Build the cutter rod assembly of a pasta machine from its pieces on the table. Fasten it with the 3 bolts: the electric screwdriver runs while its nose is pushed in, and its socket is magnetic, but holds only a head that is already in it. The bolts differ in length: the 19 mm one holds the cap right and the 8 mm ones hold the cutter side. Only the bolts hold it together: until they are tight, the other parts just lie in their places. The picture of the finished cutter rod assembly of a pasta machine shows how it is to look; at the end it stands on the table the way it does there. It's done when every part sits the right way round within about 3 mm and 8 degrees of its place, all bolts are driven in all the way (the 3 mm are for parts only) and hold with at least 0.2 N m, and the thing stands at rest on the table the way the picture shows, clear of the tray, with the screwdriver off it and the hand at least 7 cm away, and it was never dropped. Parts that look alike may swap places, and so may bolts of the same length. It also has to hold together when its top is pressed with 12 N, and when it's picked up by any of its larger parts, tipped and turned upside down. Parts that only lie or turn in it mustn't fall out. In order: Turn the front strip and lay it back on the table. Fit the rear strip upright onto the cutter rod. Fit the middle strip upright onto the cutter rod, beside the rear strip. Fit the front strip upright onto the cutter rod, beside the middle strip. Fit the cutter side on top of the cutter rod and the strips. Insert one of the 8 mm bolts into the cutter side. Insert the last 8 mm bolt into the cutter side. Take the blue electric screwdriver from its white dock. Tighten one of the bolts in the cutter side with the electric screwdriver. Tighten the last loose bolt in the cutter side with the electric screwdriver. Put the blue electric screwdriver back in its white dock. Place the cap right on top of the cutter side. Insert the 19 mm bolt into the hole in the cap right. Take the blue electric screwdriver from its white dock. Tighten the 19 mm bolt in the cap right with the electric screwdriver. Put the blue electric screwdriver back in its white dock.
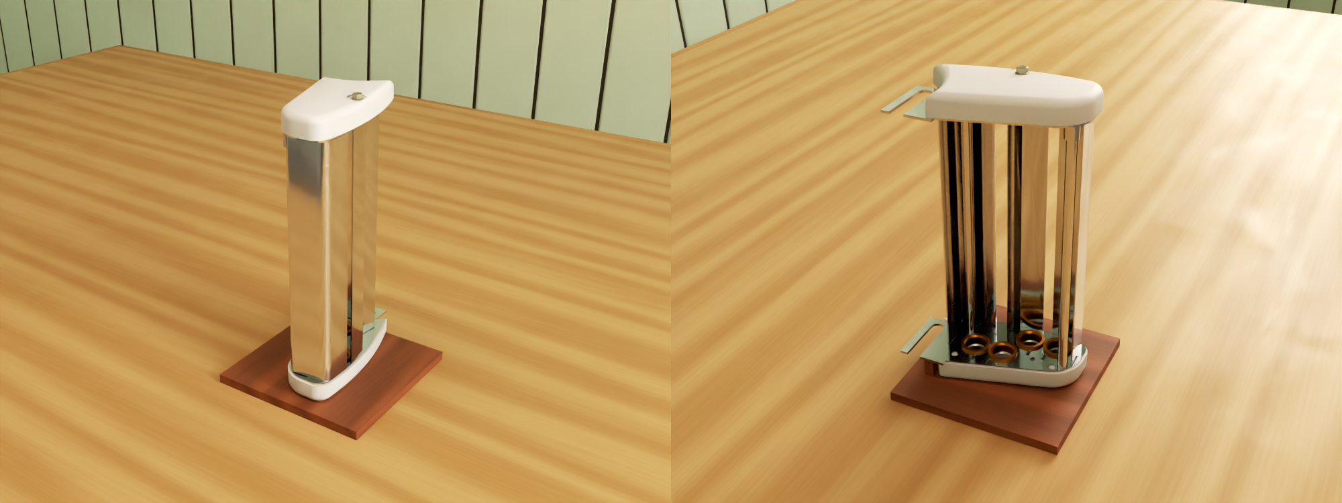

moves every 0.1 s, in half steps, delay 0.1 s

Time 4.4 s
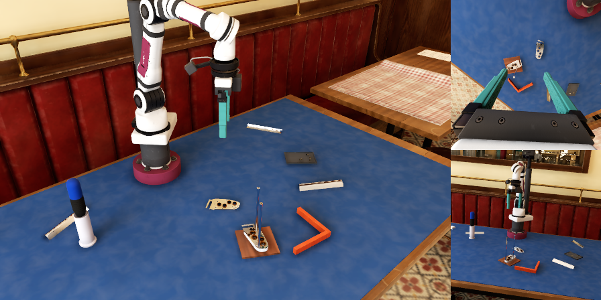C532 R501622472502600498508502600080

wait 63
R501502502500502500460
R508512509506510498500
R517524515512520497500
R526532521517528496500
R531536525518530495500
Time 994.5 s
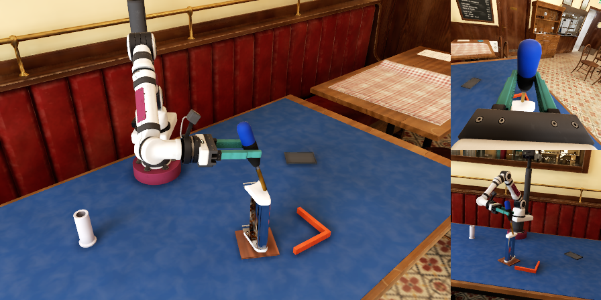C532 R521624451596516523523500403035

R508480502499500506500
R506486501
R503494501499500503500
R500498500
hold
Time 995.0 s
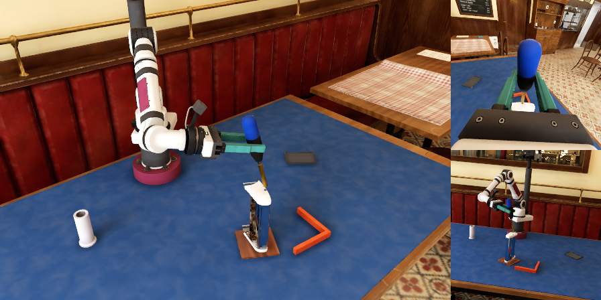C532 R523621451595521523523500403035

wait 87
R496496501
R484490498500502500500
R465490497501504502500
R432502495501508504500
R407514494502510506500
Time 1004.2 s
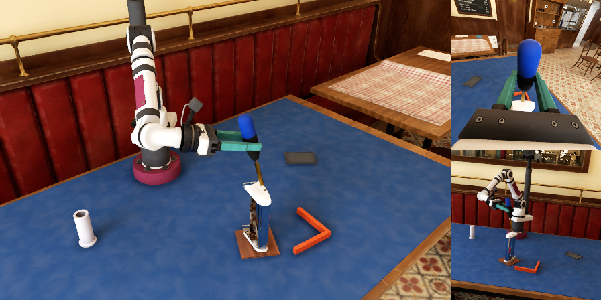C532 R519620451595521521522500402035

R394516495503510508500
R389516499503510508500
R387514500500512507500
R387512500500512507500
R390512500500512507500
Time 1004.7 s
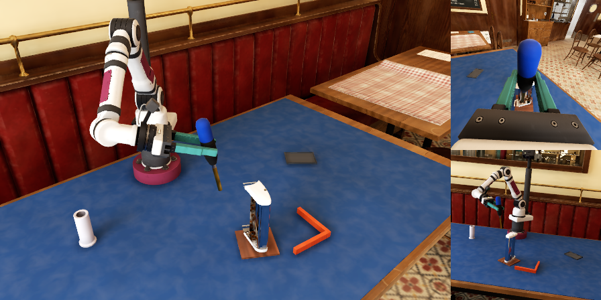C532 R492623450596527511511502401035

R390514500500512507500
R387518503500512507500
R385520504502510506500
R388522501502510506500
R390522500500512507500
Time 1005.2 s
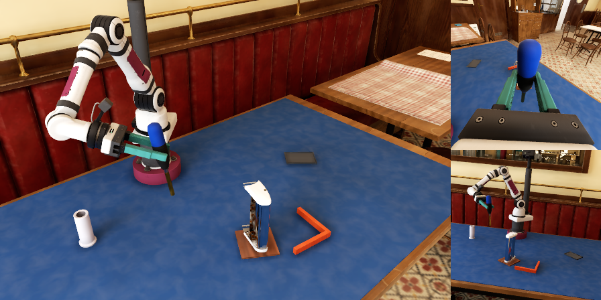C532 R463627451595532500500502400035

R388520501500512507500
R386518501500512507500
R385516499500514507500
R386516498501514509500
R387518503501514509500
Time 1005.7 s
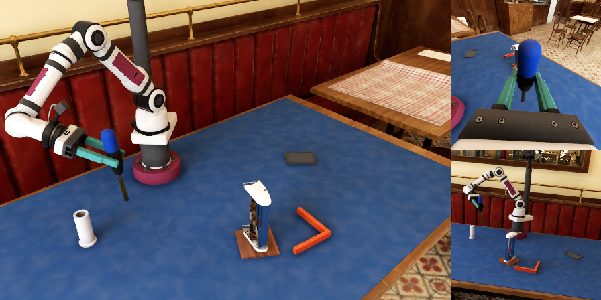C532 R434632451592538490489502401035

R391520505498516508500
R402518507498516508500
R422518506499512506500
R454522504501506504500
R479522502
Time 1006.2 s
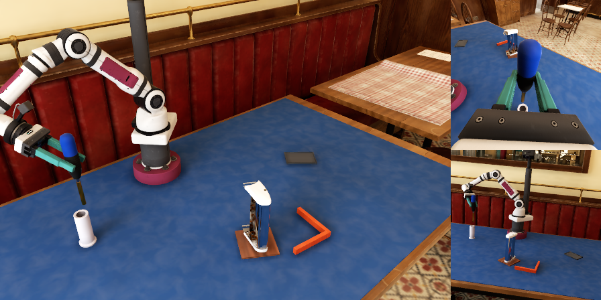C532 R408637452588543479476500403035

hold
hold
R500500500
hold
hold
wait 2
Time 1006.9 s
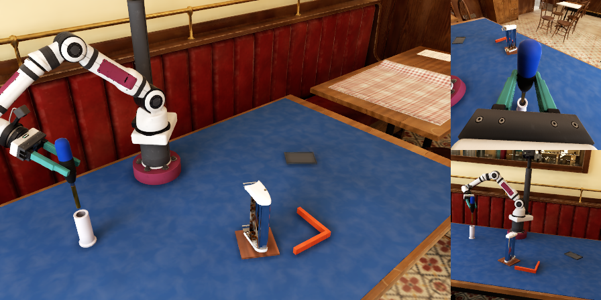C532 R405640452587544478475500403035

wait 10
R502506499
R502516499498502501500
R502522499
R502524499
R500534500
R500548500
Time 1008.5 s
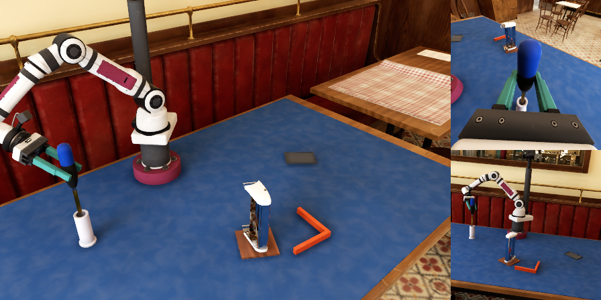C532 R406644452587545477475499403035

R500560500
R500564500
R498564501
R498562501
R500550500
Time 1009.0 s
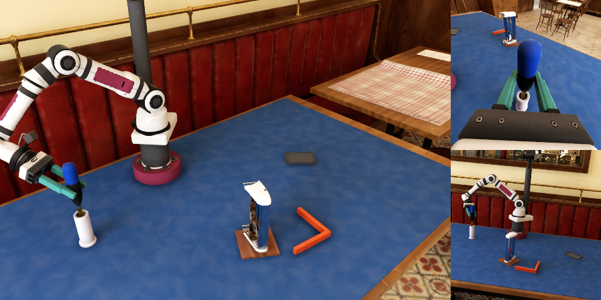C532 R406659452587544477475499403035

R500534500
R500522500
R497518499
R498512501
hold
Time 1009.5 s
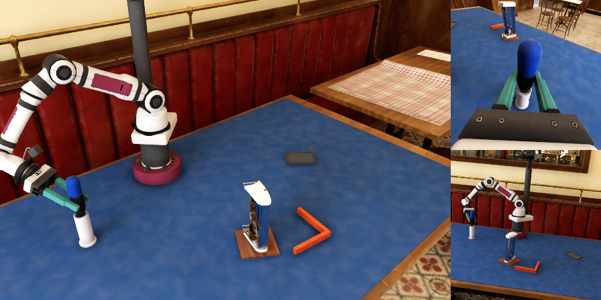C532 R406669452587545477475499403035

R500500500
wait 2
R500498500
hold
R500500500
R500502500
R500502500
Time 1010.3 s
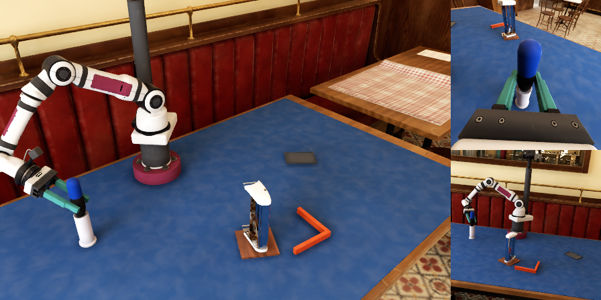C532 R406670452586545477475499403035

R500502500
hold
hold
hold
hold
hold
R500500500
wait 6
R500500500500500500521
hold
hold
hold
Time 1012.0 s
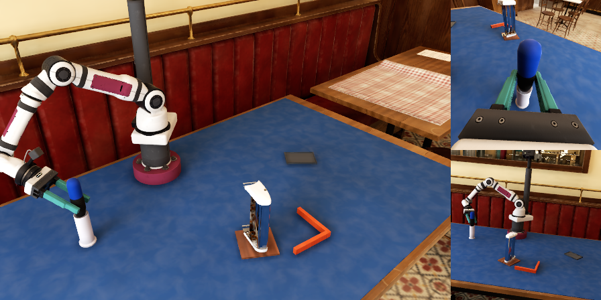C532 R406670452587545477475499403044

hold
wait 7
R491496501
R476488506
R463482510
R459480510
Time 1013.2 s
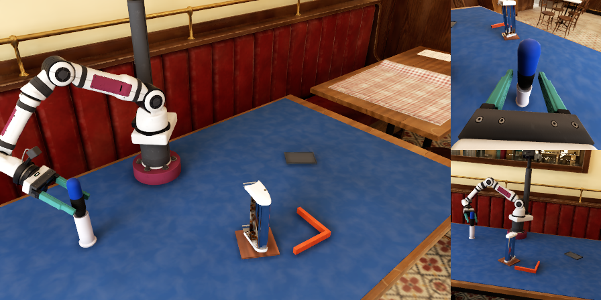C532 R404669453586545477475499403056

R459480510
R459480510
R465484509
R482490505
hold
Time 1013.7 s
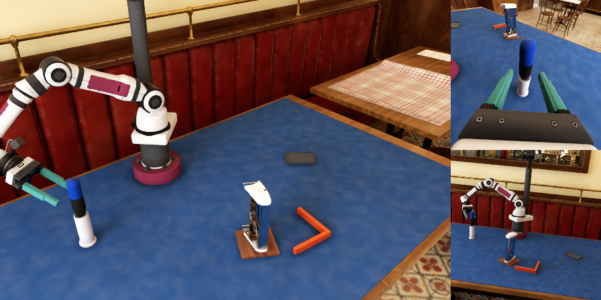C532 R393664456586545477475499403056

hold
hold
hold
hold
hold
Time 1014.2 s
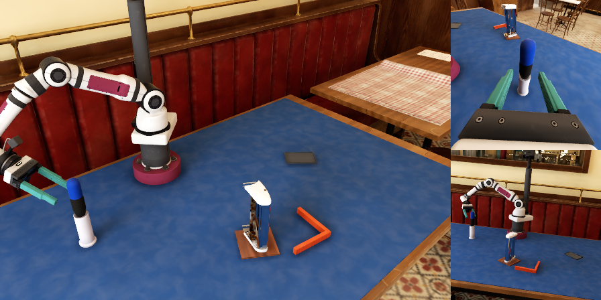C532 R393663456586545477475499403056

hold
hold
hold
hold
hold
